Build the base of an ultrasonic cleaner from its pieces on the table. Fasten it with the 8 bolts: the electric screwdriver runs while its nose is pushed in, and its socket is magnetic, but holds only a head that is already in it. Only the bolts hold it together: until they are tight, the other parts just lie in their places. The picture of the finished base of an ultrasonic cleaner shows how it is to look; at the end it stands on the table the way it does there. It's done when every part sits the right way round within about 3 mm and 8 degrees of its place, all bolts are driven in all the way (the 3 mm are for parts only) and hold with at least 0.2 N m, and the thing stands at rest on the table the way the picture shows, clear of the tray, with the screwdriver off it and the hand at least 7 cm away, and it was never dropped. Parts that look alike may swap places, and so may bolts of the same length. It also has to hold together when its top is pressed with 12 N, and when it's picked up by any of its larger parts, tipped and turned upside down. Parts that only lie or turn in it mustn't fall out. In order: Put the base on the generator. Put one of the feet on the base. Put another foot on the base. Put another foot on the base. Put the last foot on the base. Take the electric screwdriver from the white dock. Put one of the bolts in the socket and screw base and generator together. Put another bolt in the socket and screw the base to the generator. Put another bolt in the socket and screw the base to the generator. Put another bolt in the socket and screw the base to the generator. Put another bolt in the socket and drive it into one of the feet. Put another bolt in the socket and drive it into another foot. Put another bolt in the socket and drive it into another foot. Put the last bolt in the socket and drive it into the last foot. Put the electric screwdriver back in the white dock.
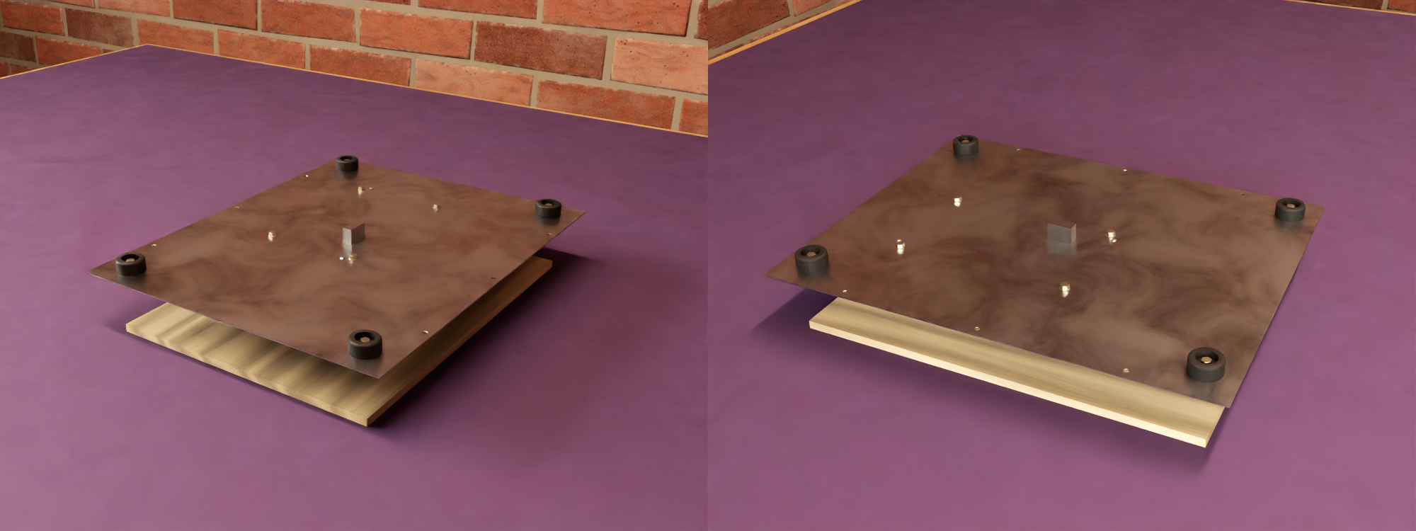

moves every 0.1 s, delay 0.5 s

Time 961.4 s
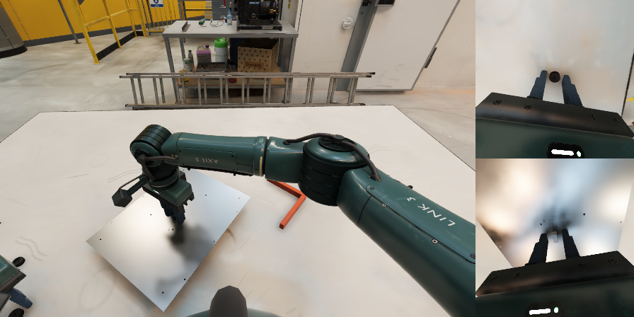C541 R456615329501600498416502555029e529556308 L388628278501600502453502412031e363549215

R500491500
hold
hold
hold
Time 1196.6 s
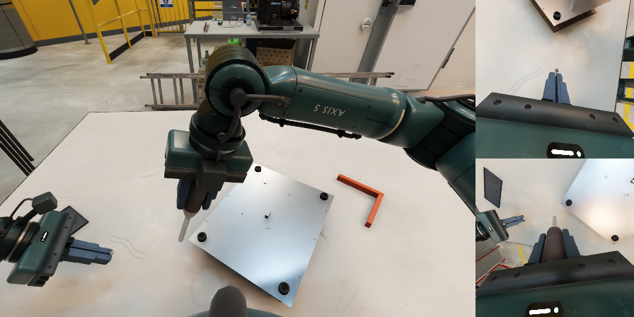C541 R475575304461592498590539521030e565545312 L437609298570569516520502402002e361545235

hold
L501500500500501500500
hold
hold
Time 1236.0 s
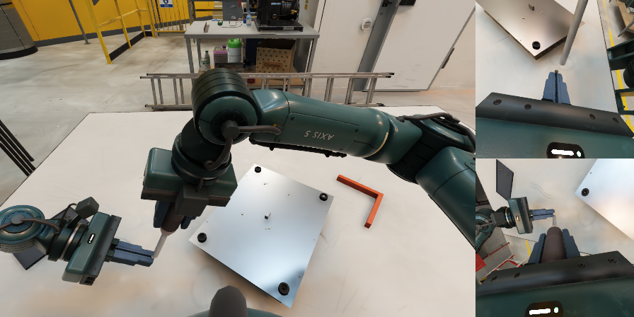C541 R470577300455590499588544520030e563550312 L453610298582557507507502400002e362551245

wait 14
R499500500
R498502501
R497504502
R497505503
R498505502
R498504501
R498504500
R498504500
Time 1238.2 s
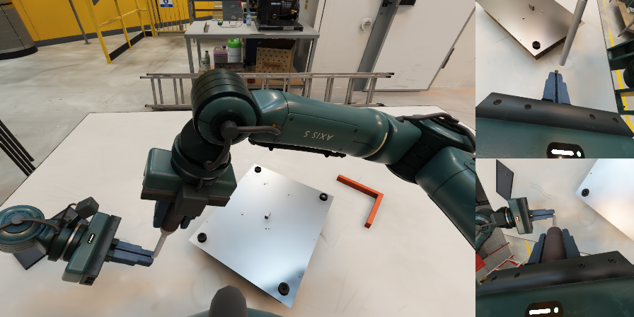C541 R470578300456590499588544520030e562551312 L453610298582557507507502400002e362551245

R498504500
R498505500
R497506500
R497507499
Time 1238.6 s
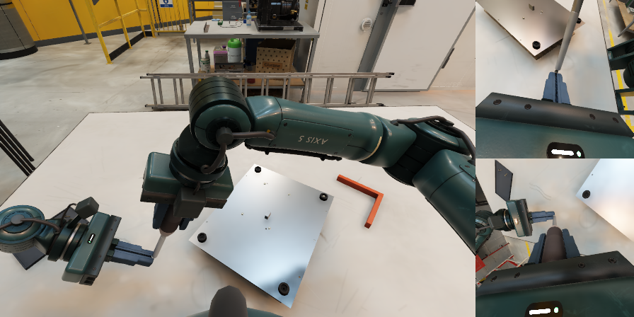C541 R468580301456590499588544520030e561552312 L453610298582557507507502400002e362551245

R497507499
R499506500
hold
R499504500
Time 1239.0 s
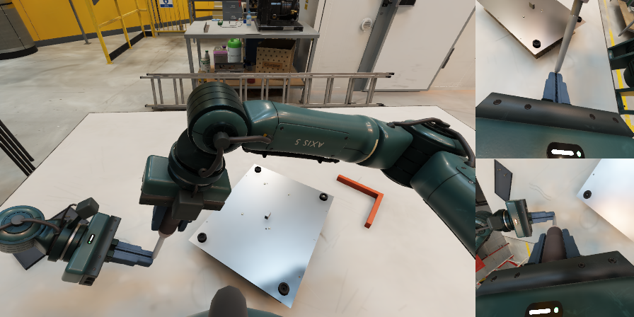C541 R468582301455589498588544520030e561553312 L453611298581558507507501400002e362551245

R500502500 L502496500
R501500499
R502498499
R501498500
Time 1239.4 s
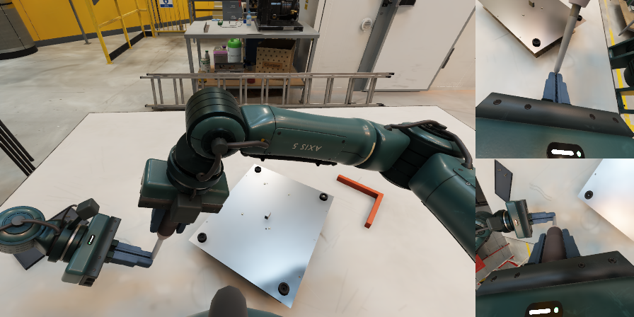C541 R467583301455589499587544520030e561553311 L452611298581558506507501400002e362551245

hold
R500500500
hold
hold
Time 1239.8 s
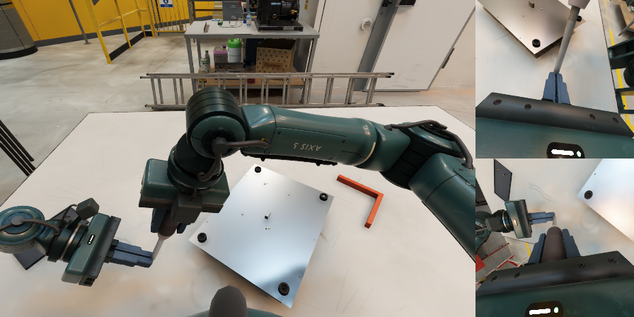C541 R467582301455589499587544520030e561553311 L453611297581558506507501400001e362551245

hold
hold
hold
hold
hold
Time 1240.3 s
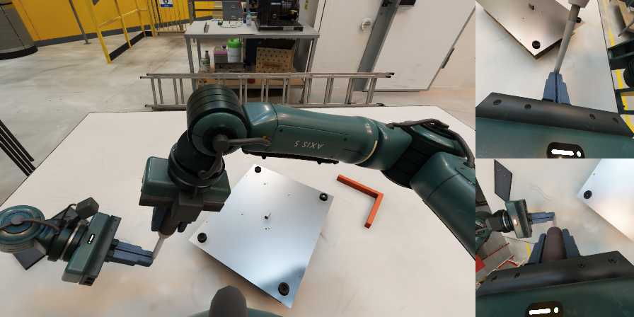C541 R468582301455589499587544520030e561553311 L453611298582557507507502400001e362551245

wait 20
L501499500500500500514
L501499500500500500513
hold
hold
hold
hold
L496500500
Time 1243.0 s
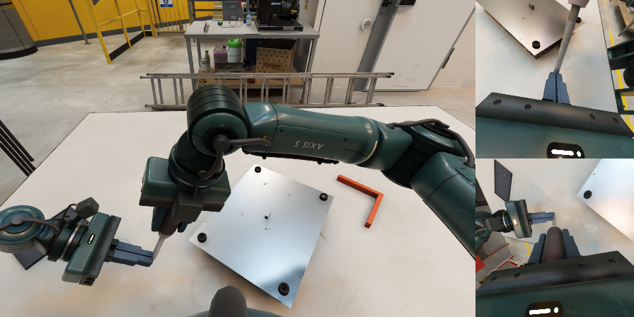C541 R468582301455590498588544520030e561553311 L453611298581558507507502400008e362551245

L491498500
R502497501 L481496500500497502503
R504493501 L467496500499491506500
R510490509500500498500 L457497501498485510495
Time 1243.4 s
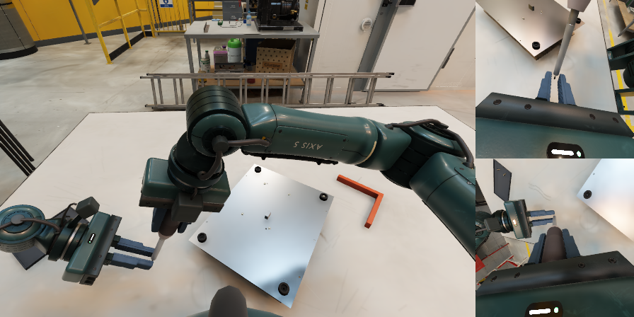C541 R468582301456590499588544520030e561553311 L453610298582557507507502400014e362551246

R517492523500500496500 L452499502496480513500
R523495535500500494500 L454500505495477514500
R527497542501500493500 L461501508493475515500
R528498545501500492500 L469503511491474515500
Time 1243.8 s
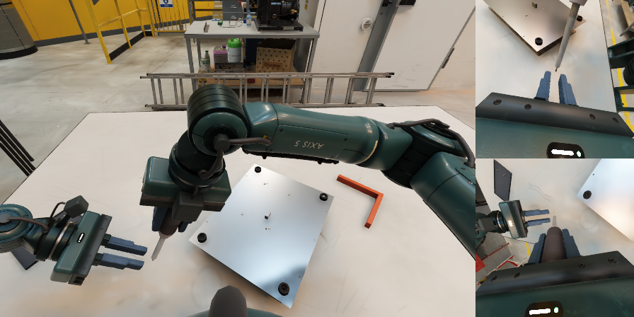C541 R468581301455590498588544520030e562552311 L445609298579561511513502401017e361547239

R527498545501500492500 L477504512490474514500
R527498546501500492500 L481505513489474513500
R528498545501500492500 L482504513488473513500
R528498545501500492500 L482503513487473512500
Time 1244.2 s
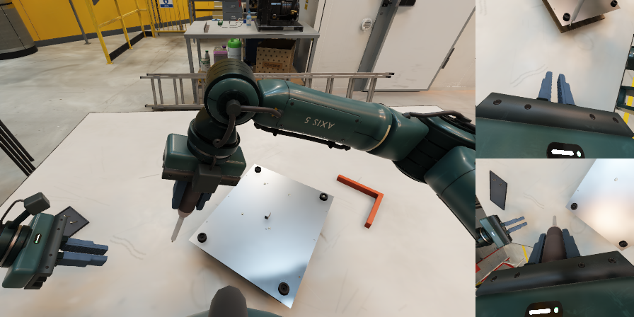C541 R478578315463593499591536520030e567549311 L427609300558576529544500410012e361540226

R526497545501500492500 L482503512486473510500
R526497545501500492500 L483503511485473508500
R527497546501501492500 L484503510484473507500e504509532
R527497546501501492500 L485503510485473506500
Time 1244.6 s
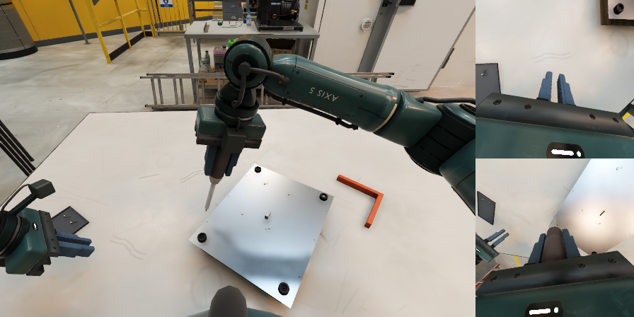C541 R490578334475597499595525521030e569545311 L419611306529590532575499434012e361541230

R527497545501500492500 L485502510487473505500
R524501539501500493500 L485502511490472503500
R518506530501500495500 L485501513494470501500
R511510519501500497500 L484502513496469500500e503500512
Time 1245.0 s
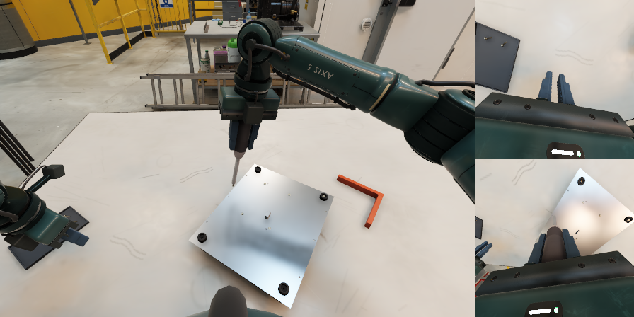C541 R501577354486599499597514520030e566540312 L411613312507598517595499469012e362547242

R504511508501500498500 L484502514498469500500
R500508502 L485501515499469500500
R500503500 L485501515499469500500
R500501499 L484501515500469500500
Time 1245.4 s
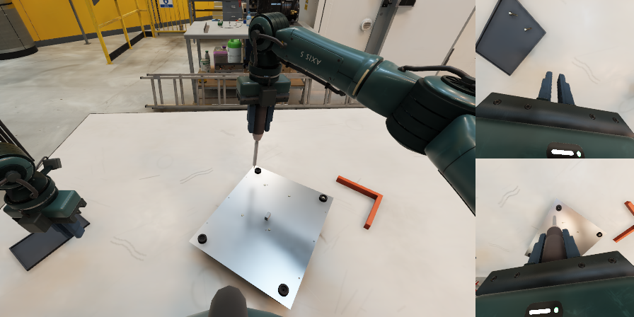C541 R511579371496600500598504520030e558537312 L405614319498600503599501511012e364551252

L485502515500468500500
L485502515500468501500
L484502516500468501500
L485501516501469500500
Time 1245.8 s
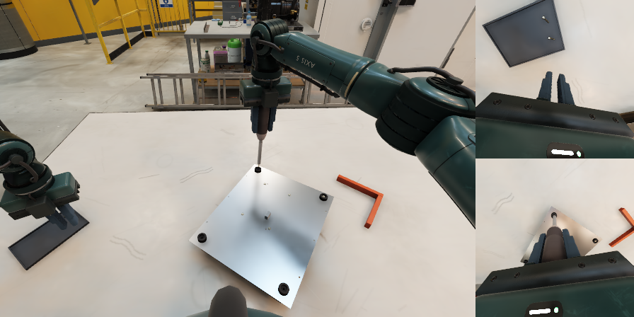C541 R513581373498600500598502521030e556538313 L397614326498600499584502555012e365550256

L485501515501469500500
L486504514500471500500
L487507513500474500500
L491510509500482500500
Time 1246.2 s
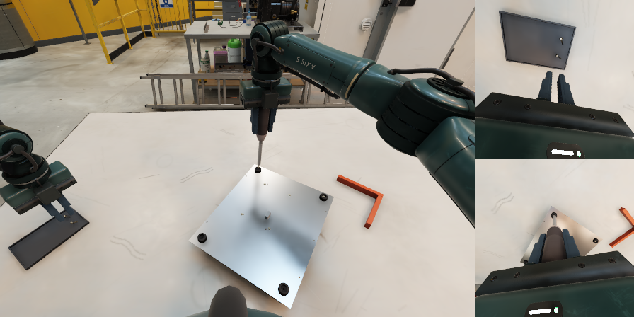C541 R513582373498600500598502520030e556538313 L389615333499600498549503587012e366552259

L496513504500491501500
L499511501
hold
L500501500
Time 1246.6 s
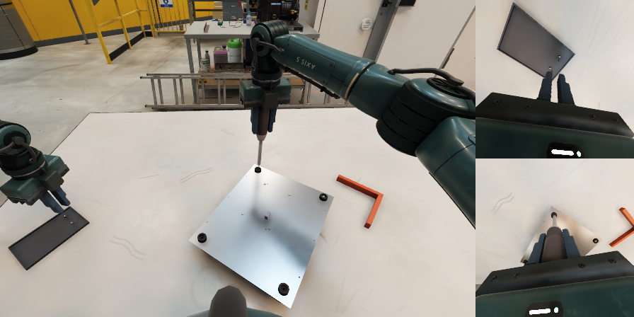C541 R513582373498600500598502520030e556538313 L382617339500600498507502600012e368553263

L500500499
hold
hold
hold
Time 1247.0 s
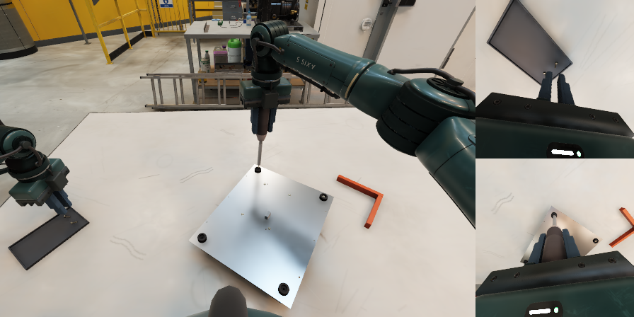C541 R513582373498600500598502520030e556538313 L381621340500600497499503600012e369555265

hold
hold
hold
hold
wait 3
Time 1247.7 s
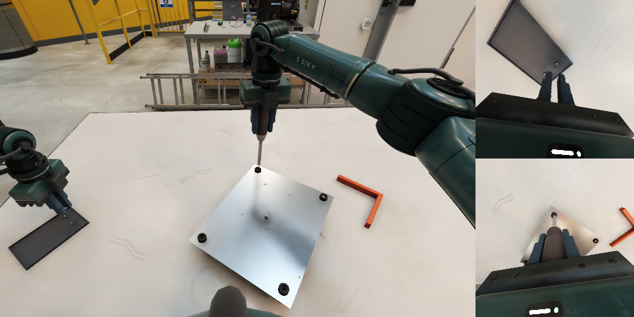C541 R513582373498600500598502520030e556538313 L381621340500600498499502600012e369555264

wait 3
R500500500
R499502500
R499504499
R499504499
R499503500
R499503500
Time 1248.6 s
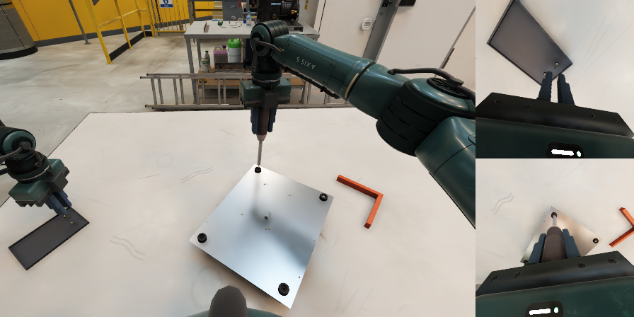C541 R513582373497600500598502520030e556538313 L381621340500600498499502600012e369555264

R500503500
R500503500
R500501500
hold
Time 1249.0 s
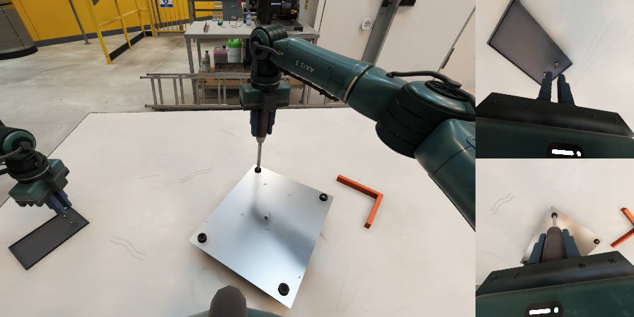C541 R512584373498600500598502520030e556539313 L381621340500600498499502600012e369555264

R500499500 L500500500
R500501500
hold
R500501500
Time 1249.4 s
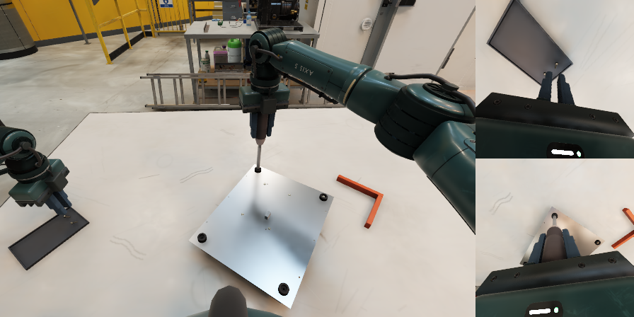C541 R512585372498600500598502520030e556540313 L381621340500600498499502600012e369555264

R501500500
R501501500
hold
hold
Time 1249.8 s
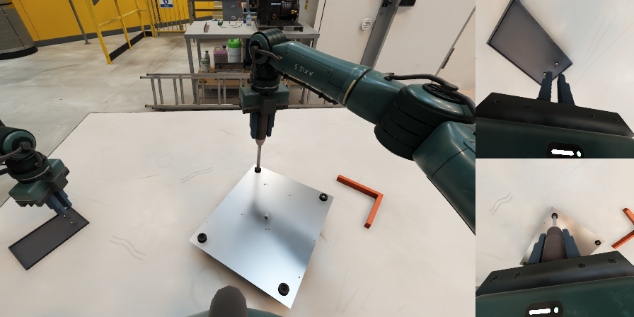C541 R512585372498600500598502520030e556540313 L381621340500600498499502600012e369555264

hold
hold
hold
R500500500
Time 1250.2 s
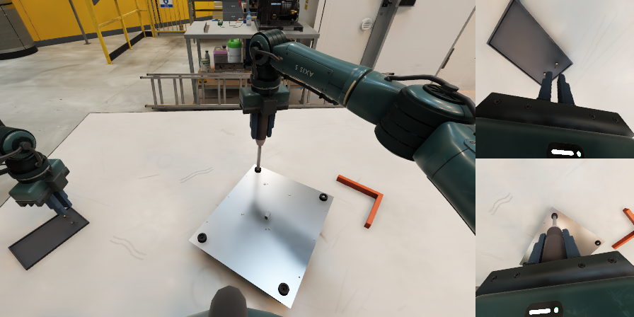C541 R512586373497600500598502520030e557540313 L381621340500600498499502600012e369555265

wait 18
R501500499
R502500498
R503500499
R502500499
hold
hold
R500501500
hold
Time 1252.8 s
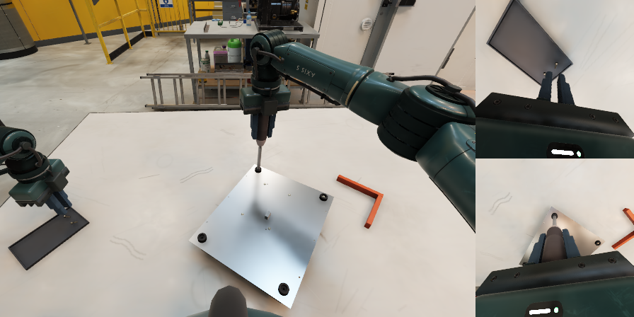C541 R513586372497600501598503521030e558540313 L381621340500600498499502600012e369555265

R499501501
R499500501
hold
R499500500
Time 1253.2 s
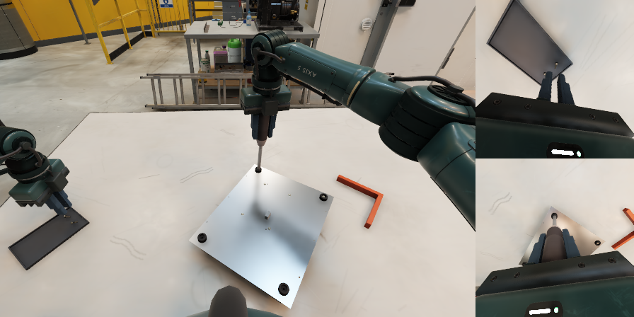C541 R513586372497600501598503520030e558540313 L381621340500600498499502600012e369555265

hold
hold
Re501496500
hold
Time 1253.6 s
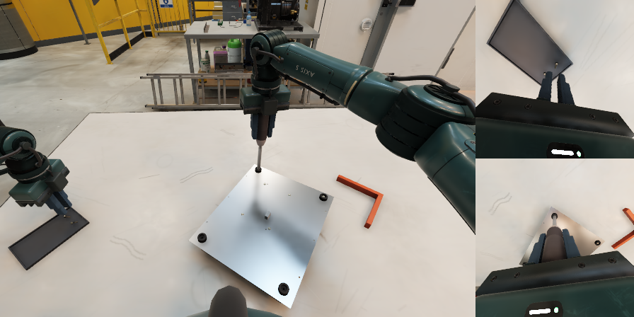C541 R513586373497600500598502520030e557540313 L381621340500600498499502600012e369555265

hold
hold
hold
hold
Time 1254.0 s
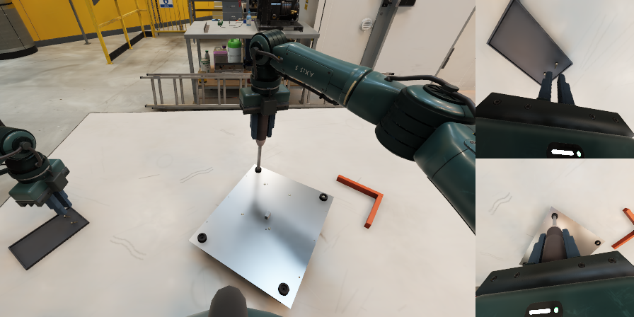C541 R512587372498600500598502520030e557541313 L381622340500600498499502600012e369555265

hold
hold
hold
hold
hold
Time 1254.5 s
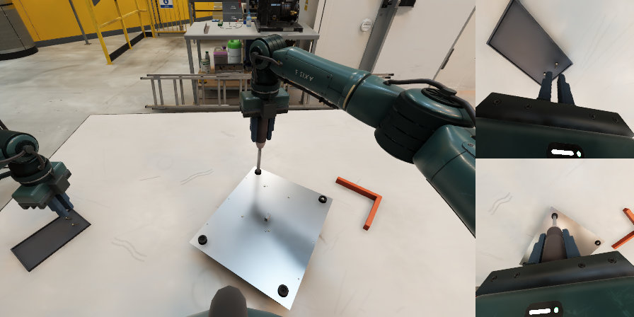C541 R512588373497600500598502520030e557541313 L381623340500600498499502600012e369555265

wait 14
R500501500 L499502500
R500502500 L496505500
R500503500 L493510500
R500504500 L491514500
R500505500 L491515500
R500505500 L493514500
R500505500 L497511500
R500505500 L499507501
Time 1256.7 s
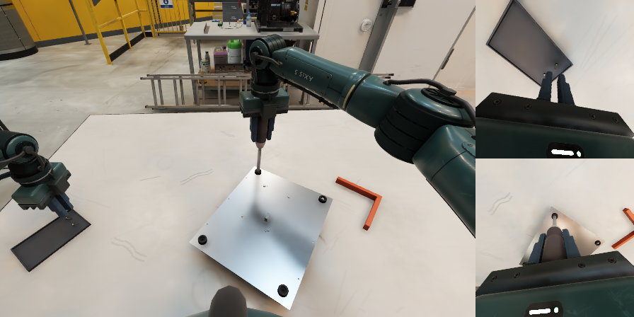C541 R512588373497600501598502520030e557541313 L380625340500600498499502600012e370556265

L500504501
hold
L500502500500500500494
R500505501
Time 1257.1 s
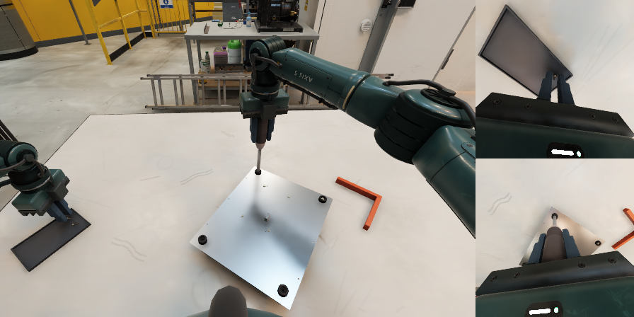C541 R512588373498600501598502520030e557542313 L376631340500600497499503600012e370558265

hold
hold
hold
hold
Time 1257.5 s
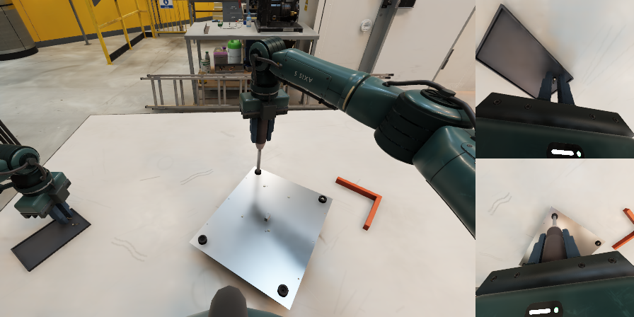C541 R512589373498600501598502520030e557542313 L376632341500600498499502600012e370558266

R500505500
hold
hold
hold
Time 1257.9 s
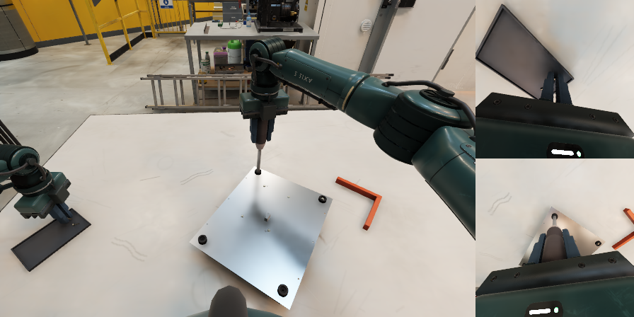C541 R512589373498600501598502520030e557542313 L376632340500600498499502600006e370558266

L500501501
L500500501
R500505501 L500497501
L499494498
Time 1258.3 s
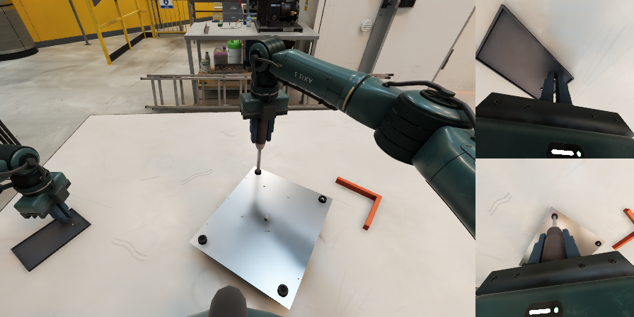C541 R512589373498600501598502521030e557542313 L376632340500600498499502600006e370558266

L498493496
L497498496
R500505500 L497503496
L499506497
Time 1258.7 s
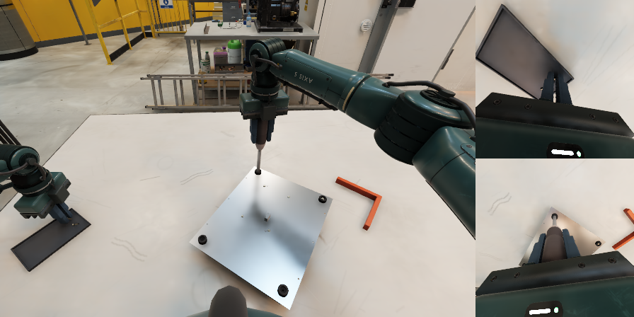C541 R512589373498600501598502520030e557542313 L376632340500600498499502600006e370558265

L500505499
hold
L500502501500500500505
hold
